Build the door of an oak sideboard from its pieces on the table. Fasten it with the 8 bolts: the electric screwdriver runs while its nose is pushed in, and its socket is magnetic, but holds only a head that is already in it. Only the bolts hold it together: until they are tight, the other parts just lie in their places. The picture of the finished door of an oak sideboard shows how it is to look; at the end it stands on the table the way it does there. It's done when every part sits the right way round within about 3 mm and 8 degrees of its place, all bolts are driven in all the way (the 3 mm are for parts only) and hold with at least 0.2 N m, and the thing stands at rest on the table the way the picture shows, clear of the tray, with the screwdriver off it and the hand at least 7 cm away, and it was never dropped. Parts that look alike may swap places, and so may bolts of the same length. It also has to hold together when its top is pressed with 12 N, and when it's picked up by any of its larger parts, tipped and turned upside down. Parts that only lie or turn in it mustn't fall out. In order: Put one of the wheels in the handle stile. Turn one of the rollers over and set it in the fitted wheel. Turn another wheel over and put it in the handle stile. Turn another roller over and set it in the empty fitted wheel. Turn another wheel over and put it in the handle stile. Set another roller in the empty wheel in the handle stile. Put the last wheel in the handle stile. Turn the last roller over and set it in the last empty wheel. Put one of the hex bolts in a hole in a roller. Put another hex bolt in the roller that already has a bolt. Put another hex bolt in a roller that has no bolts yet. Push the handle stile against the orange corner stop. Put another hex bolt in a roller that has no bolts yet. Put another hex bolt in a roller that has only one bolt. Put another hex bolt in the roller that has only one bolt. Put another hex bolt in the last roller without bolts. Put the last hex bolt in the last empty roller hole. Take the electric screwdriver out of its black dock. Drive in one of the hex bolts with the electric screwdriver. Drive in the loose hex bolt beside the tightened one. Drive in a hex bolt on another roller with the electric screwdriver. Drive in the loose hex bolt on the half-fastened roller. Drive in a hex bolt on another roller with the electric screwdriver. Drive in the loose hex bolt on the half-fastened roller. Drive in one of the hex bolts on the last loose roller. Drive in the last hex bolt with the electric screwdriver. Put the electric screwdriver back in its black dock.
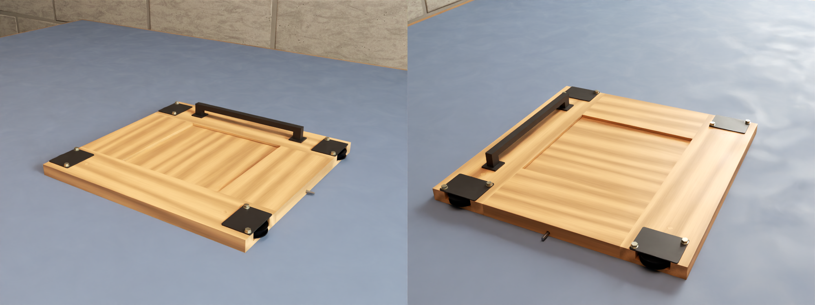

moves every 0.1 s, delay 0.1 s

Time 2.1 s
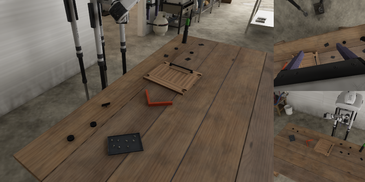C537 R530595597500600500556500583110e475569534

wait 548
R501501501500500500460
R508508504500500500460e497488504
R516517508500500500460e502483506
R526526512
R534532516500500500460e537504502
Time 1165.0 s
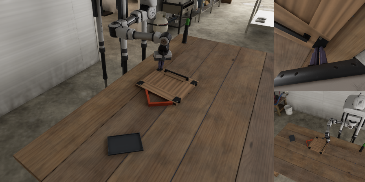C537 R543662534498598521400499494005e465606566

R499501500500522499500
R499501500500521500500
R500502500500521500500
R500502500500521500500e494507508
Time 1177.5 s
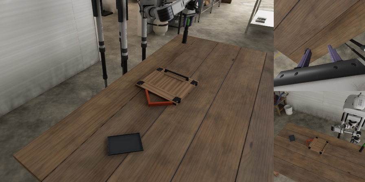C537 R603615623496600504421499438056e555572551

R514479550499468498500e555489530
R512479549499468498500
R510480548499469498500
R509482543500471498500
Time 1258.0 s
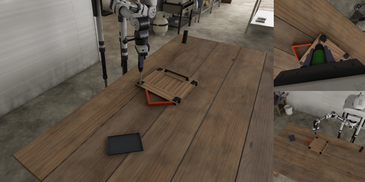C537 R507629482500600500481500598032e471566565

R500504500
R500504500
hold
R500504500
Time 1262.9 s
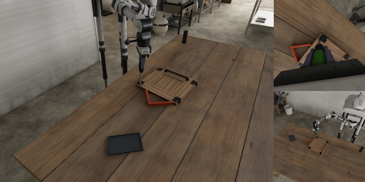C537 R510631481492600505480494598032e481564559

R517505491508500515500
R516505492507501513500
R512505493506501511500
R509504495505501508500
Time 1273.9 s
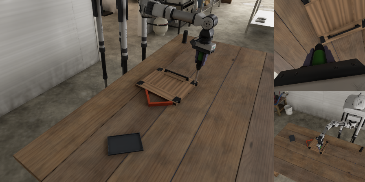C537 R591628483500600501435499576032e527569546

R500504500
hold
hold
hold
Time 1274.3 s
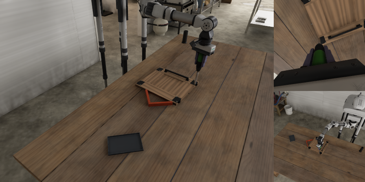C537 R591629483500600501434500576032e527570546

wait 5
R500500500
R500502500
R500505500
R500507500
hold
hold
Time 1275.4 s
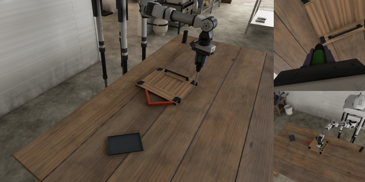C537 R591630483500600500434500576032e526570546

hold
R500505501
hold
R500506500
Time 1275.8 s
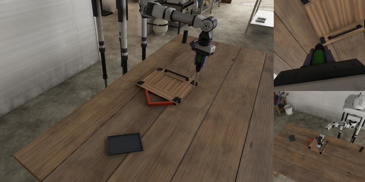C537 R591630483500600500434500575032e526570546

hold
hold
hold
hold
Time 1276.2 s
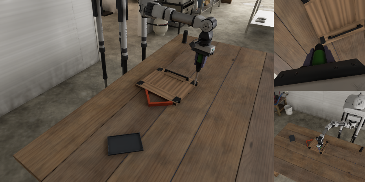C537 R591630483501600500434501575032e526570546

R499506500
R501506501
hold
hold
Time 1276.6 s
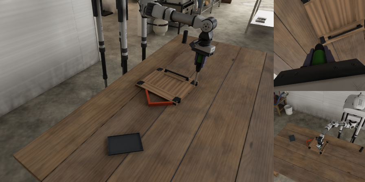C537 R591630483501600500434500575032e526570546

hold
R500506501
hold
hold
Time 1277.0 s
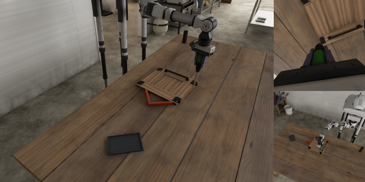C537 R591630483500600500434500575032e526570546

hold
hold
hold
hold
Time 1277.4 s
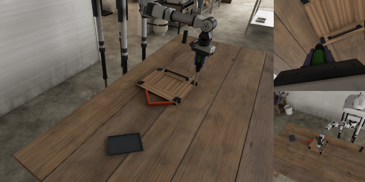C537 R591630483500600501434500575032e526570546

R499507500
hold
R501506501
hold
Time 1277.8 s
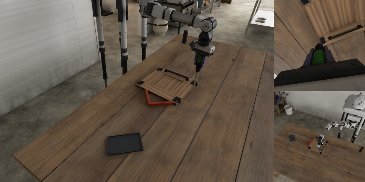C537 R591630483500600500434500575032e526570546

hold
hold
hold
hold
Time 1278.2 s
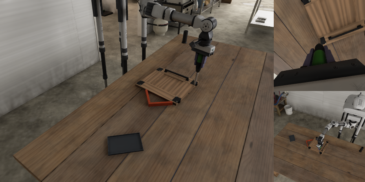C537 R591630483500600500434500575032e526570546

hold
hold
hold
hold
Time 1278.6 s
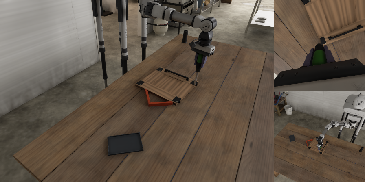C537 R591630483500600500434499576032e526570546

hold
hold
hold
hold
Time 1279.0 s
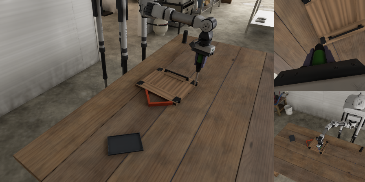C537 R591630483500600500434500576032e526570546

hold
R500506500
hold
R502506502
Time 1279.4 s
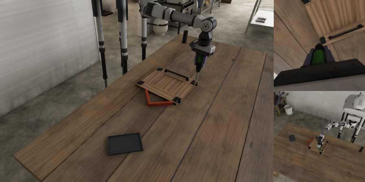C537 R591630483500600500435500576032e527570546

hold
R499507501
R498506502
hold
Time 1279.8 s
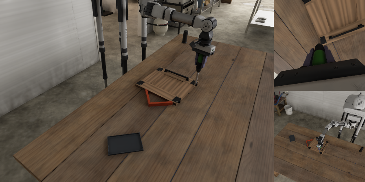C537 R591630483500600499435501576032e526570546

R500506501
R500507500
hold
R501505500
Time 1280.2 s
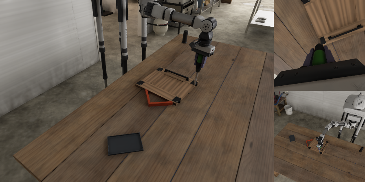C537 R591631483500600500434500576032e526570546

R502505500
R502506500
R502506501
hold
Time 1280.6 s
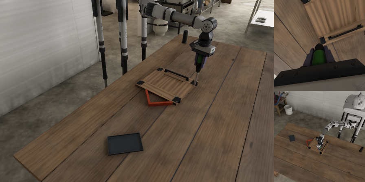C537 R591631483499600500434499576032e527570546

R501505502
R500506502
hold
R500506501
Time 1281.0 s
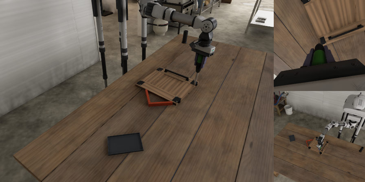C537 R591631483500600499435500576032e526570546

hold
R500506500
hold
R501506499
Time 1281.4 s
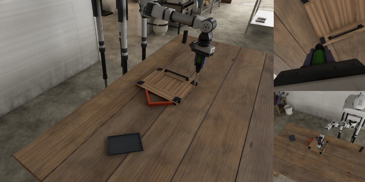C537 R591631483500600500434500576032e526570546

R501506500
R501506501
hold
hold
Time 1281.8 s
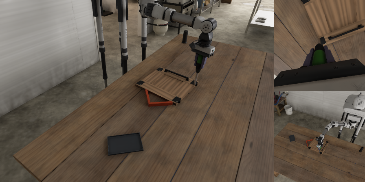C537 R591631483500600500434500576032e526571546

R501506501
hold
hold
hold
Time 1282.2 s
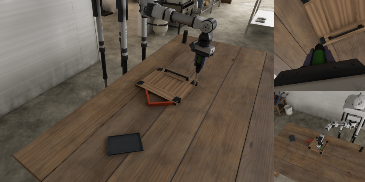C537 R591631483500600500434500576032e526571546

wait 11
R501504501
R501501501
R501500502500500500500
R501500504498500500500
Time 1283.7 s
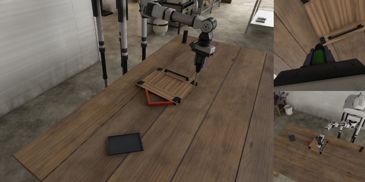C537 R591631483500600499435500576032e526570546

R502501508494500500500
R503502513490501501500
R503503517487501501500
R502505519485500501500
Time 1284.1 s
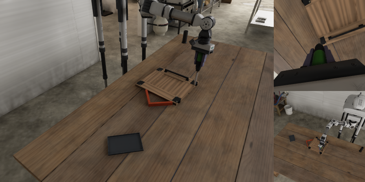C537 R592631487497599488435508576032e521566547

R502506519485499501500e482489505
R502506517487499502500e486499501
R502506512491499501500e491506499
R501505508495499501500e494507498
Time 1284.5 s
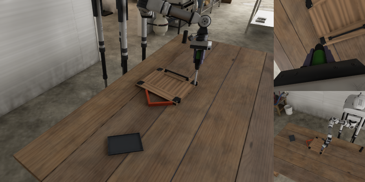C537 R593632494495593464434523571032e513560549

R501502505497500500500
R501498502500500500500e497508497
R501496501
hold
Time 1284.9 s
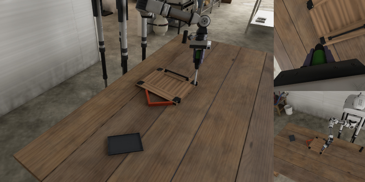C537 R593632496495593462433525570032e512563548

hold
hold
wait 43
R500498500
R499493499
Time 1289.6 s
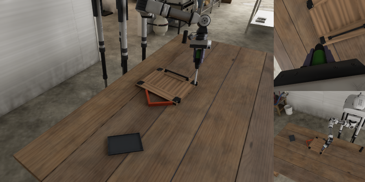C537 R593632496495593462434525570032e512563548

R499487498501501500500
R497484496506505499500
R497484493511509497500
R496487490516511496500
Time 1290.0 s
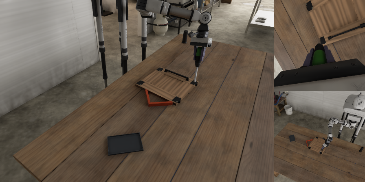C537 R592627494494595470439520577032e513563549

R496491490518512495500
R496495491517511495500
R496497492514509496500
R496497494510506497500
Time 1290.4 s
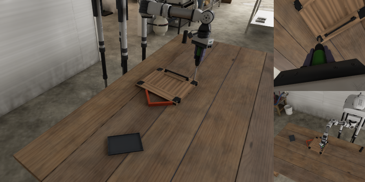C537 R590624490498600495452504588032e518568546

R497498496506504498500
R499499498503502499500
R500499499
hold
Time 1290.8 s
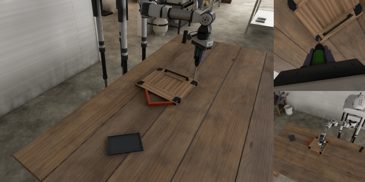C537 R590624489500600501455499589032e520569546

hold
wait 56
R502500504
R506503511
R508506515
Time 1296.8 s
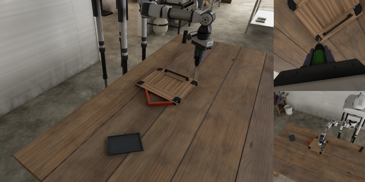C537 R590624490500600501455499589032e519569546

R506508513
R504509508
R502508503
R501506501
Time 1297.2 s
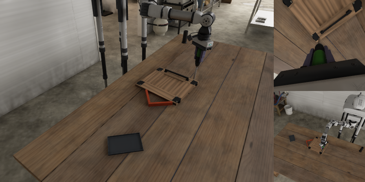C537 R592628494500600501455499590032e518570546

hold
hold
hold
hold
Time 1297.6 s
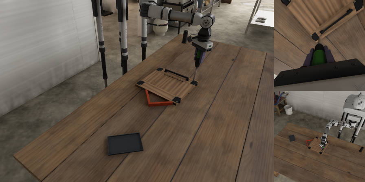C537 R593629494500600501455499589032e518570546

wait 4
R500500500
R500502500
R500503500
R500505500
hold
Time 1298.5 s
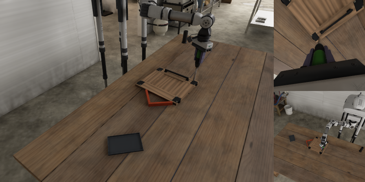C537 R593629494500600501455499589032e518571546

R500504500
R500504500
R499505500
hold
